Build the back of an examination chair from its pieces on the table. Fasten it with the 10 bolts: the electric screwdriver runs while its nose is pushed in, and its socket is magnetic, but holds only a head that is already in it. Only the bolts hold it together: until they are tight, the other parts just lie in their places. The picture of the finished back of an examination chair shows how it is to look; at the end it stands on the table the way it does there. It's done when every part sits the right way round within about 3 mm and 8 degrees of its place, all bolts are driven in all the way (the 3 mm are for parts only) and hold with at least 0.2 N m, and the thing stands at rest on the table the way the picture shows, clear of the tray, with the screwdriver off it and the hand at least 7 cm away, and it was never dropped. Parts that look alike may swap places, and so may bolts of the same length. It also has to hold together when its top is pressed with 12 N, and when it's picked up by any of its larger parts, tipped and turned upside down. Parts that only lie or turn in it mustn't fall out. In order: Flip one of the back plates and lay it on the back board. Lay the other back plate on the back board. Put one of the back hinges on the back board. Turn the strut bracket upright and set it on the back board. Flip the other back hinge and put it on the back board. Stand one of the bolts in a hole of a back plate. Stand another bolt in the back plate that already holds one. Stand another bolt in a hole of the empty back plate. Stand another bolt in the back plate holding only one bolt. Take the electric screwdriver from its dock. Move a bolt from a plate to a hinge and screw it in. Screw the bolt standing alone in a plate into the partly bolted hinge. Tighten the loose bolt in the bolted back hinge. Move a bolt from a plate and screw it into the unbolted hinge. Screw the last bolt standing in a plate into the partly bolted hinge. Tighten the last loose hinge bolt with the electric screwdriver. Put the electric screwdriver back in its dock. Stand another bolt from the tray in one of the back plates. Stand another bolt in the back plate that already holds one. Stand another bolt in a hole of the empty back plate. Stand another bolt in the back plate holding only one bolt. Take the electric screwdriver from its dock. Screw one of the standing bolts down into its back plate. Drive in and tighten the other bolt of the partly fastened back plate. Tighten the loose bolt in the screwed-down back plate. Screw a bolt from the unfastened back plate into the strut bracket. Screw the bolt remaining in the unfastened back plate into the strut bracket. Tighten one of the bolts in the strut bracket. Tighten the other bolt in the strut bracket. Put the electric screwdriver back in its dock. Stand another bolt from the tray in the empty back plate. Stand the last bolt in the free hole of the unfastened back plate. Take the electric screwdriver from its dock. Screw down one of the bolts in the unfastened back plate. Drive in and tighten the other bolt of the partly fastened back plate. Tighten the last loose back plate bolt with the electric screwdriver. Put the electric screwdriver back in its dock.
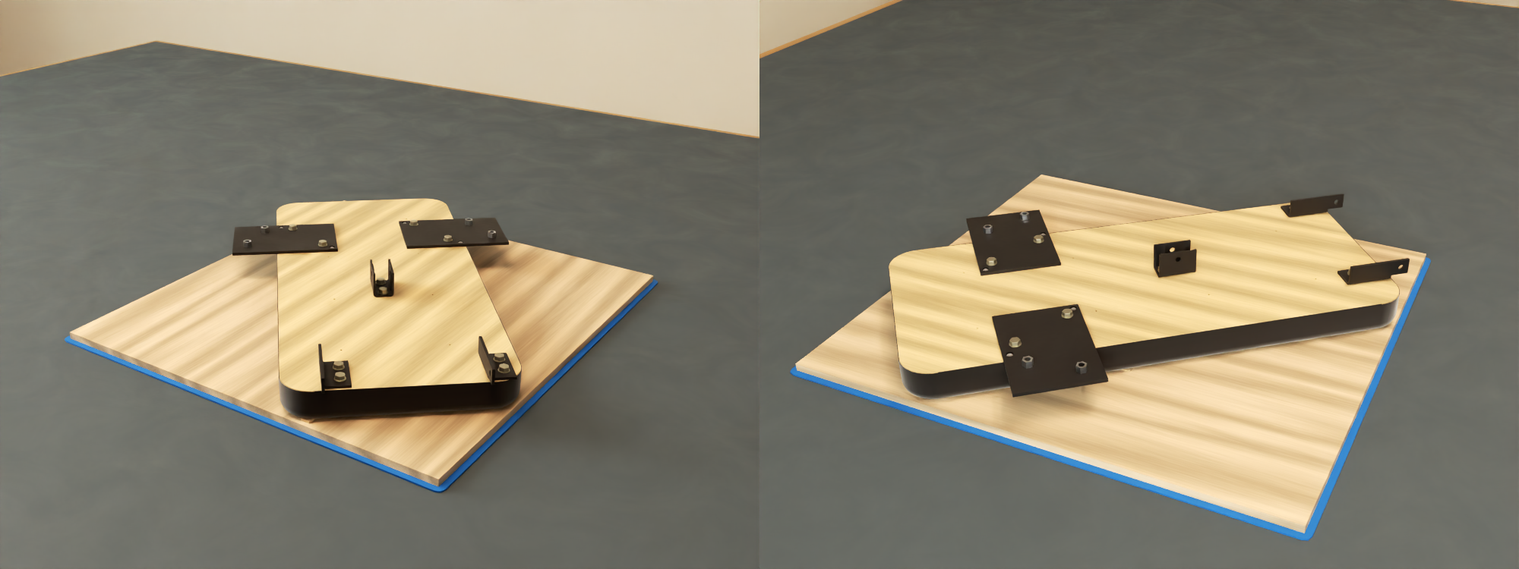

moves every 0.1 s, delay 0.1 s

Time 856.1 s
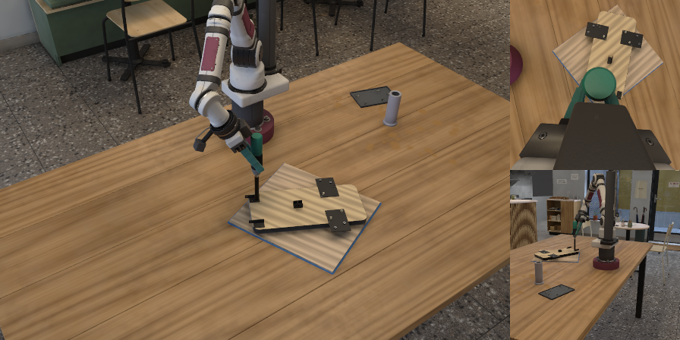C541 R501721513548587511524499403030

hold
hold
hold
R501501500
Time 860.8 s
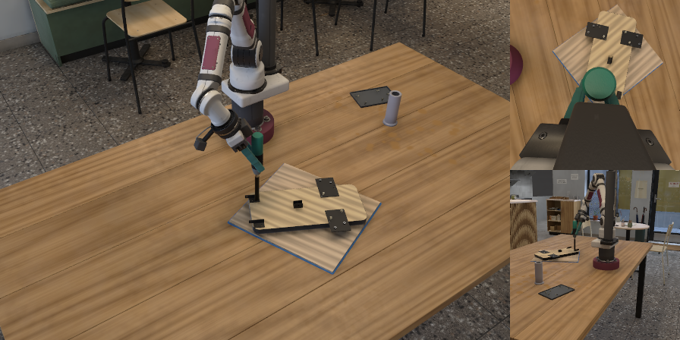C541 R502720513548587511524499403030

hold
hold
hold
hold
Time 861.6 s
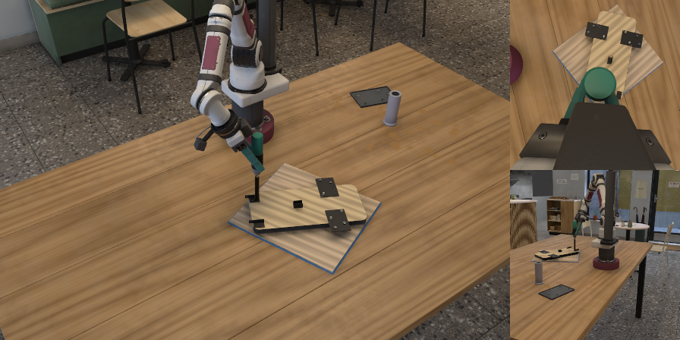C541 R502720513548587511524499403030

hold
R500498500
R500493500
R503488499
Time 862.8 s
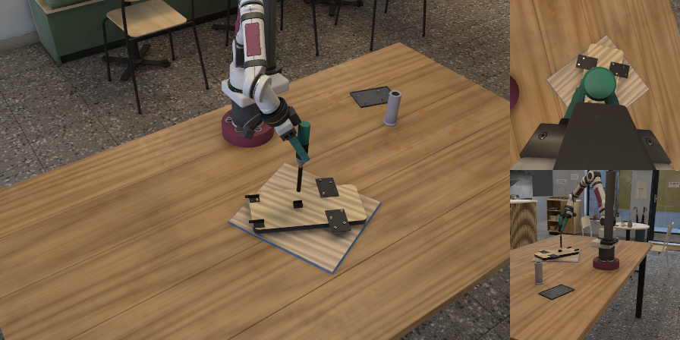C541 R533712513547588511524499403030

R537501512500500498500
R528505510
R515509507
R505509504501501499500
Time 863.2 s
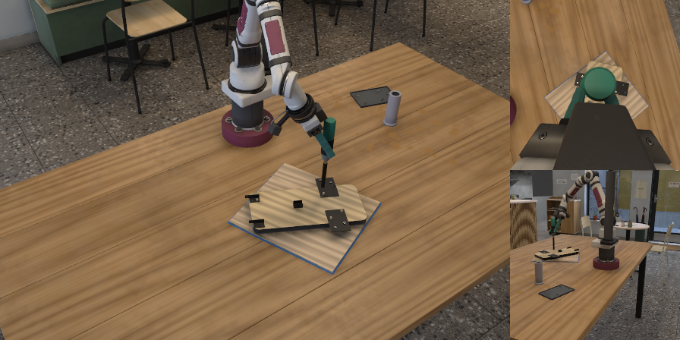C541 R547713517548587510524498403030

R500505502
R499501501500500500500
hold
hold
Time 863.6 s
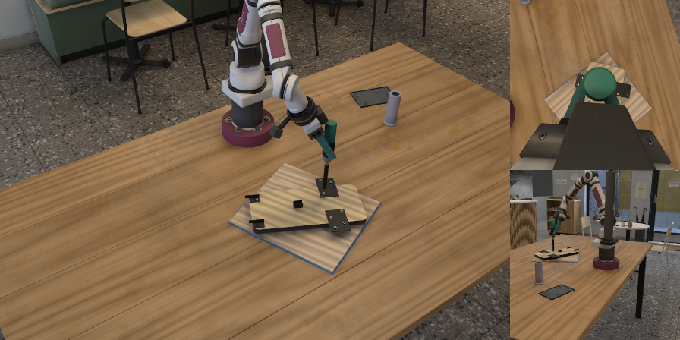C541 R548715518548587511524499403030

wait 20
R500501500
R500503500
R500504500
R500505501
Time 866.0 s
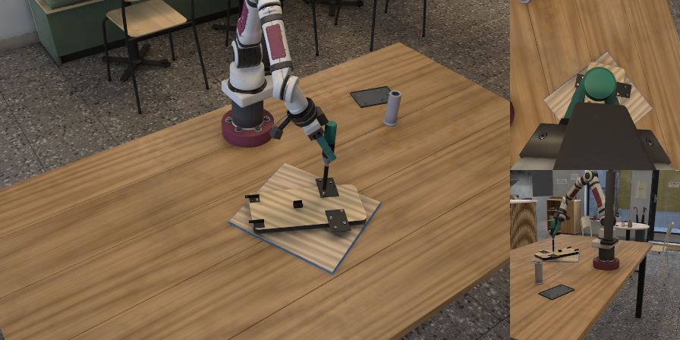C541 R548716518548587511524499403030

R500506501
R500505500
R499503500
R499502500
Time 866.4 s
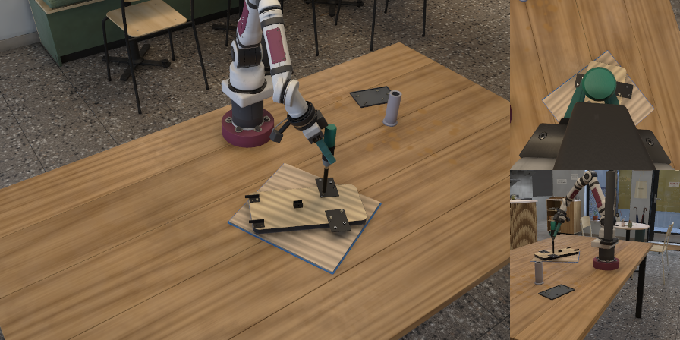C541 R548718518548587511524499403030

R500502500
R500502500
R501501501
R502501502
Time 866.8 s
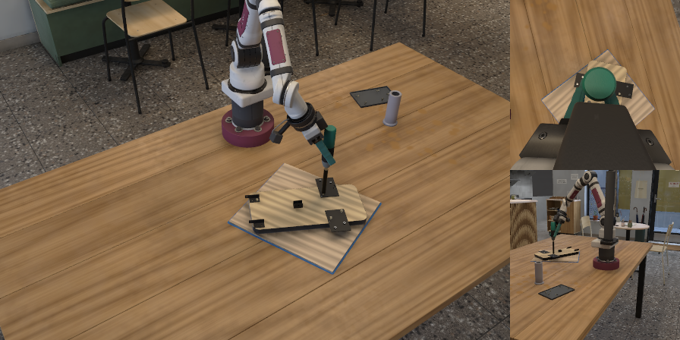C541 R547719518548587510524498403030

R502501501
R502501498
R500501497
R498501498
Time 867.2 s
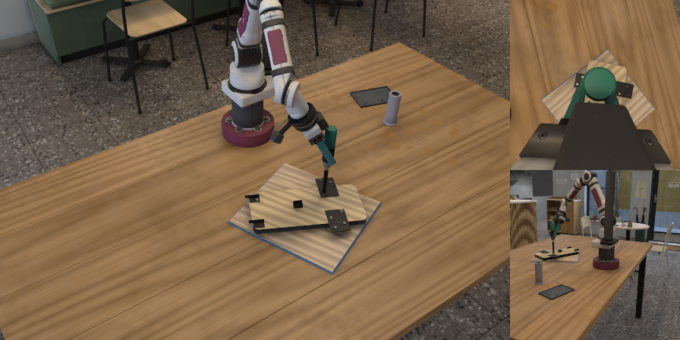C541 R548719518547587511524499403030

R497501500
R497501501
R499501503
R501501504
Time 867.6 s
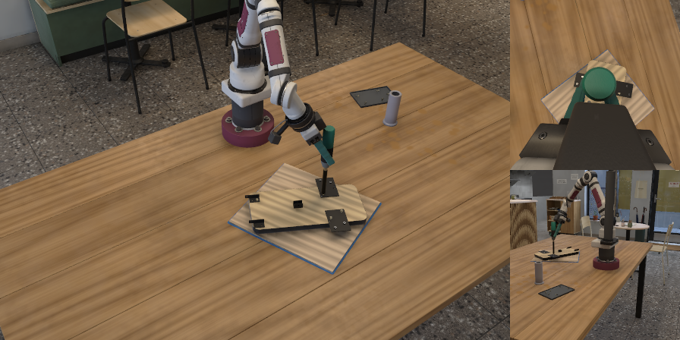C541 R547719518549587510524498403030

R503501502
R503499500
hold
R500499499
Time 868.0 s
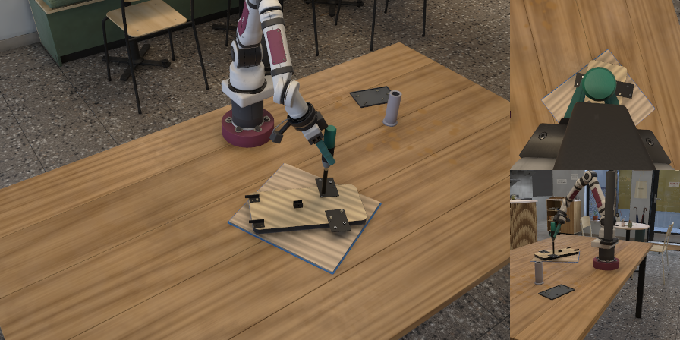C541 R548720519547587510524498403030

R499499499
hold
hold
hold
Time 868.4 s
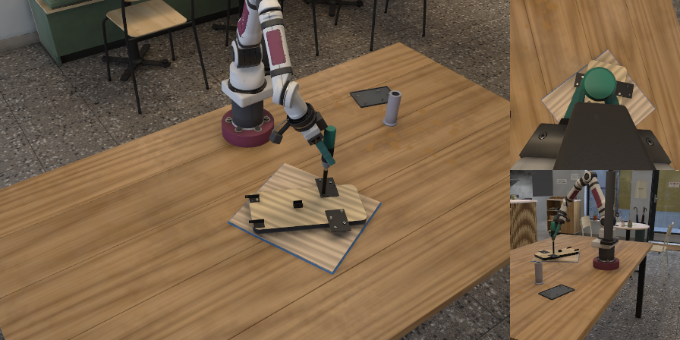C541 R547720518548587510524498403030

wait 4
R499499500
R498500499
hold
R499500500
R500500502
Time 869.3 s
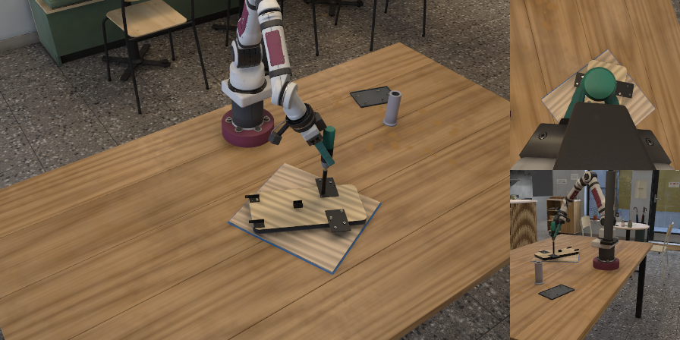C541 R547720518549587511524499403030

R502500501
R503500498
R503500498
R502500500
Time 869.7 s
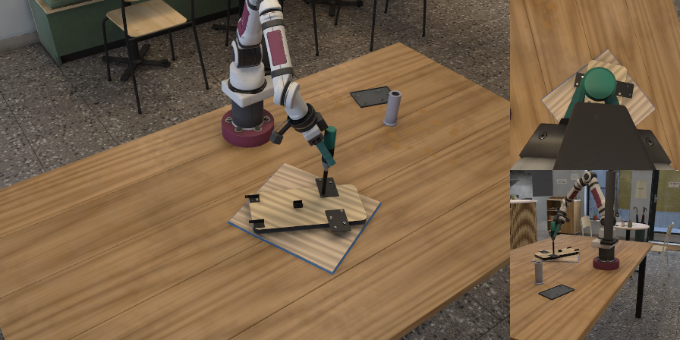C541 R548720518548587511524499403030

R501500501
R500500501
R499500500
hold
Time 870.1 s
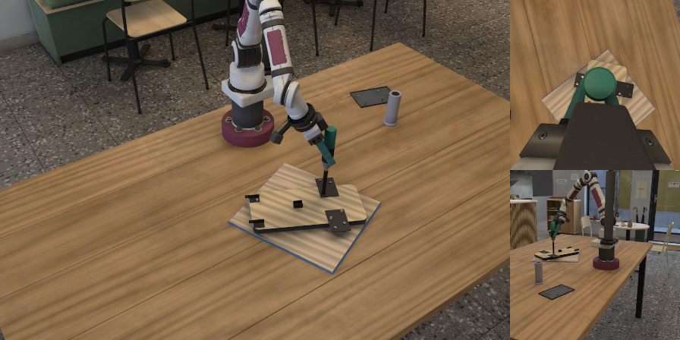C541 R548720518547587511524499403030

hold
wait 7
R501497500
R501492500
R501488500
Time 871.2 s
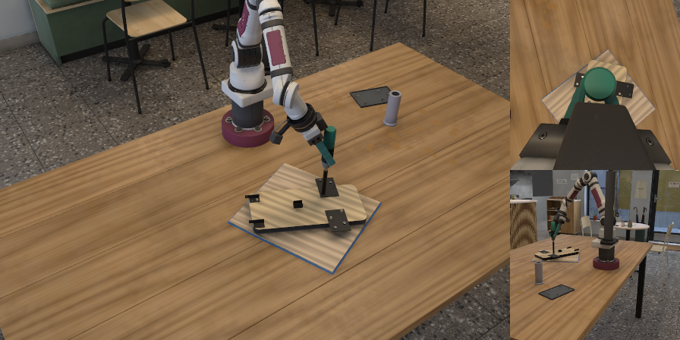C541 R547720518548587511524499403030

R501486500
R500488500
R499492500
hold
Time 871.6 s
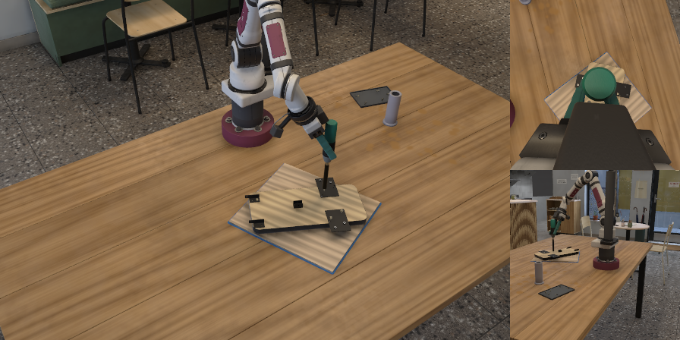C541 R548715518548587511524499403030

R500498500
hold
hold
hold
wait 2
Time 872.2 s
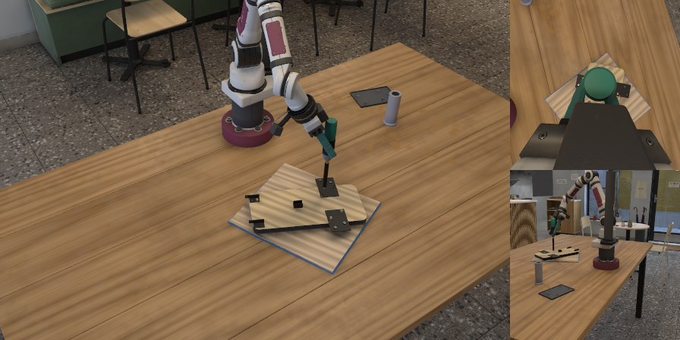C541 R548714518548587511524499403030

hold
hold
hold
hold
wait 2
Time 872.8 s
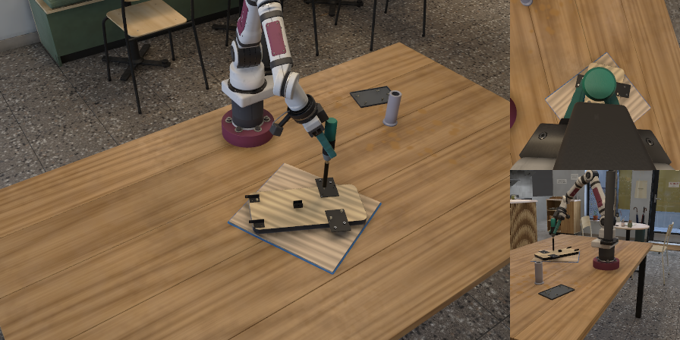C541 R548714518548587511524499403030

hold
R499498500
R498494499
R494490497
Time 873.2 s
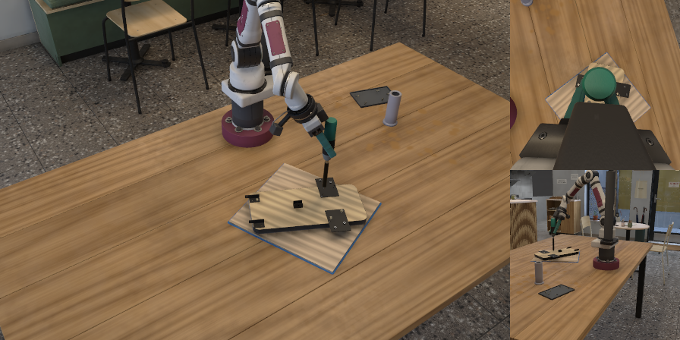C541 R547713518548587511524499403030

R486488495500500501500
R478488492
R467490490
R458494489500499501500
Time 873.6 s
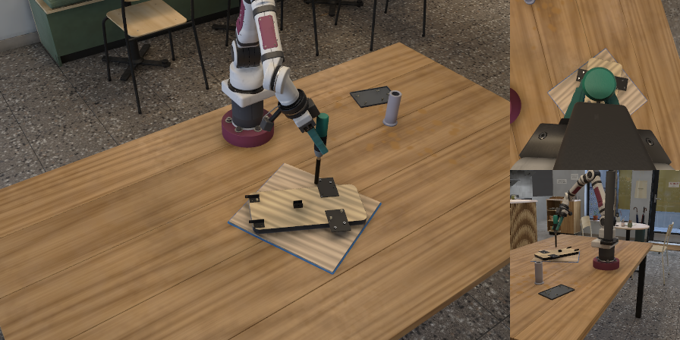C541 R540708516548587511524499403030

R454497489
R453501491
R452504494
R453508497
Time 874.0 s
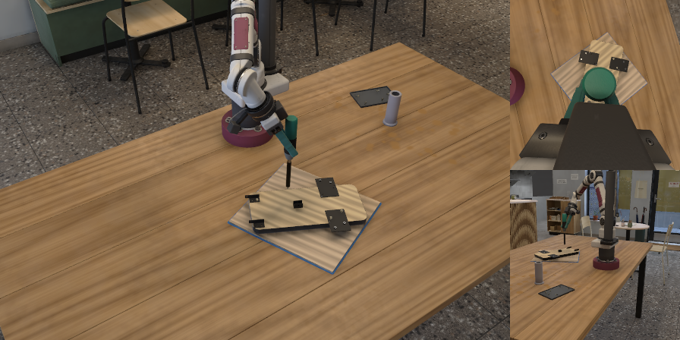C541 R520707511548587511524499403030

R456511500500500500500
R462513502
R472515501
R481516501500501501500
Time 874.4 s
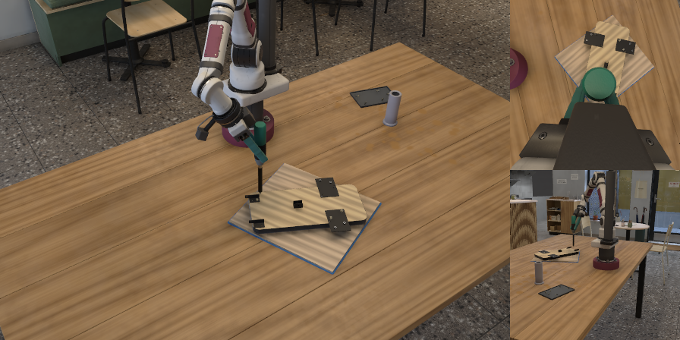C541 R502712512548587511524498403030

R490513502
R496509502500500500500
hold
hold
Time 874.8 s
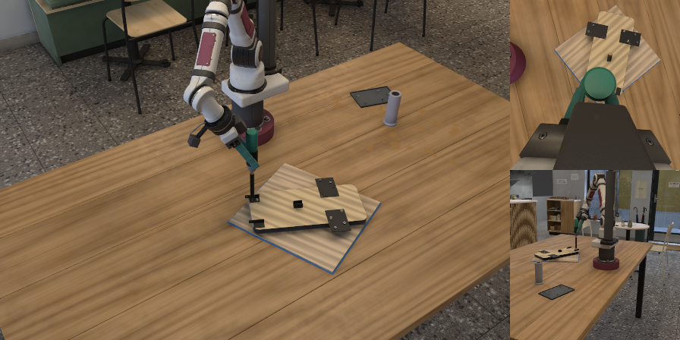C541 R498718512548587510524499403030

hold
hold
hold
hold
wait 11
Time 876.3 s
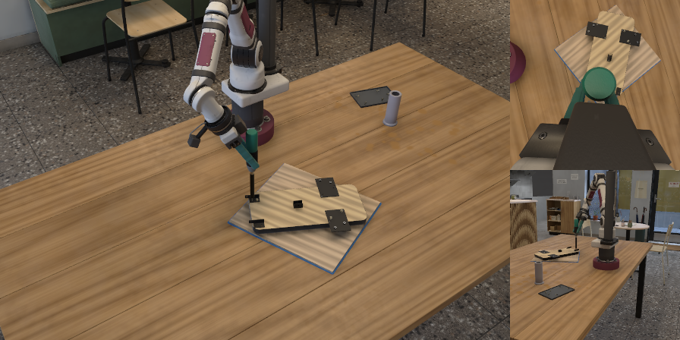C541 R498717512548587510524499403030

hold
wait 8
R500500500
R500501500
R500502500
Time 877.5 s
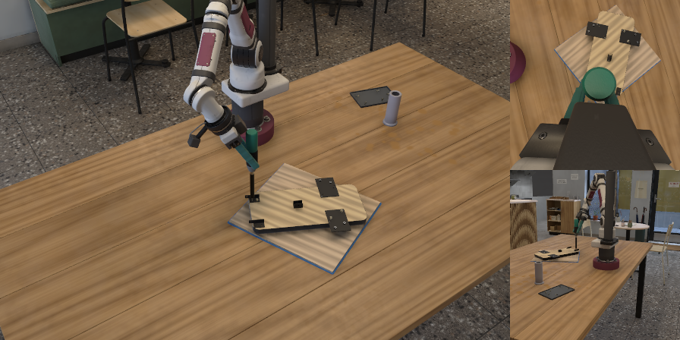C541 R498718512548587510524499403030

R499502500
R499501500
R500501500
R500501500
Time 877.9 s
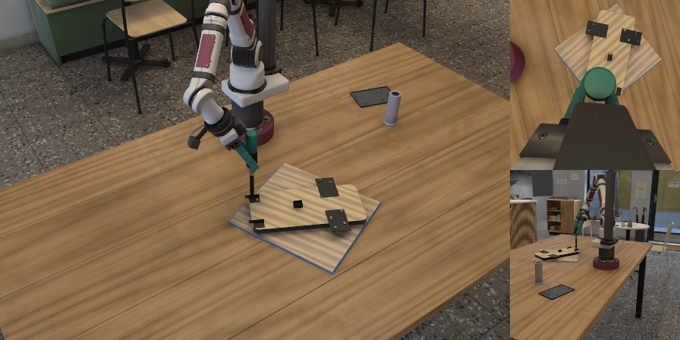C541 R498719512548587510524499403030

hold
R499502501
hold
R500501500
hold
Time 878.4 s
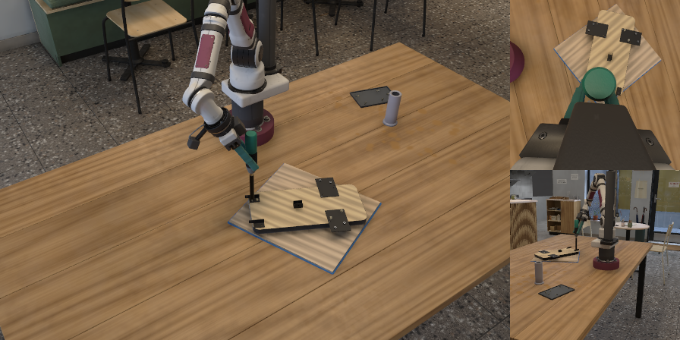C541 R498719512549587510524498403030

hold
hold
hold
hold
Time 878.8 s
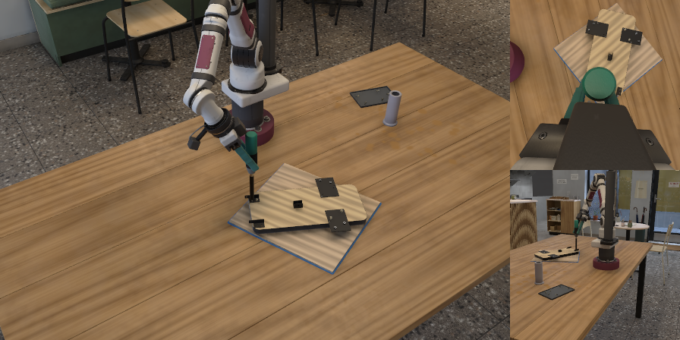C541 R498719512548587510524499403030

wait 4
R499500500
R499501500
hold
R500500501
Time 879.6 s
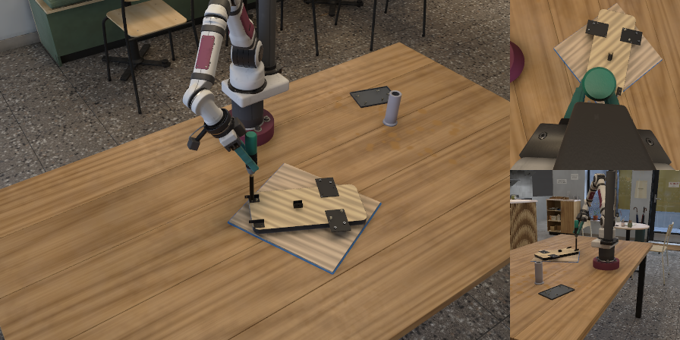C541 R498719512548587510524498403030

R501500501500500501500
R502500500
hold
R500499499
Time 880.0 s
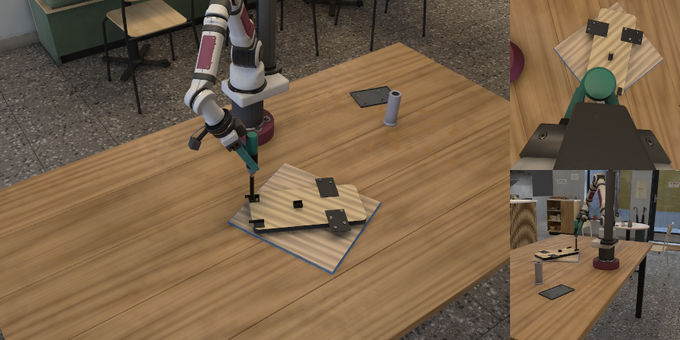C541 R498720513548587510524499403030

hold
R499500499
R498500499
R498500500
